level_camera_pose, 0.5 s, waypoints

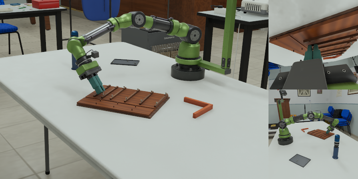R -133 555 1557, 51 80 -32, 53 0 85, 6. Camera 598, 1 33 94, 100 -2 0
R467639639551580468553500585006

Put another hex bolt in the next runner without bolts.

R467640639551580468553500585000
